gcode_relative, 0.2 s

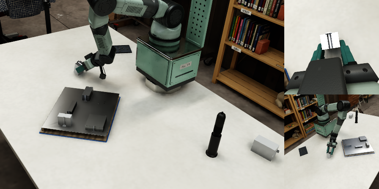R 313 -299 802, 23 -73 -64, -95 -30 0, 44. Camera 1040 1033 1687, -54 -62 -57, -78 62 7

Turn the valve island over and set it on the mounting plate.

G91 G1 X0.0 Y0.2 Z0.5 A0.0 B0.0 C0.0 S30.0
